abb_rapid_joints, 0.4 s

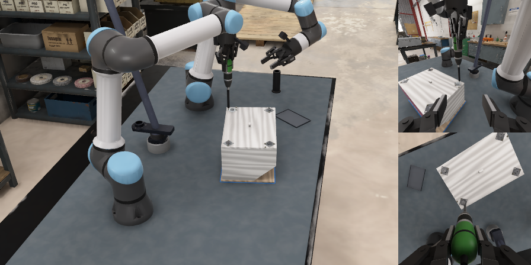R joints 53 10 76 86 90 73, 293 115 368, 0 0 -100, -34 -94 0, 35. L joints -18 14 90 34 65 -171, 433 295 311, -67 -67 -32, -71 71 0, 62. Camera 736 -1582 1143, -28 80 -53, 95 29 -6
T_ROB_R: MoveAbsJ [53.2,10.5,75.6,86.0,90.1,73.3], vmax, fine, tool0;
T_ROB_R: g_MoveTo 34.8;
T_ROB_L: MoveAbsJ [-18.4,14.3,89.7,34.3,64.6,-171.1], vmax, fine, tool0;
T_ROB_L: g_MoveTo 62.0;

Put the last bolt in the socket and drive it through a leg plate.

T_ROB_R: MoveAbsJ [53.2,10.2,77.1,87.5,90.0,73.3], vmax, fine, tool0;
T_ROB_R: g_MoveTo 25.0;
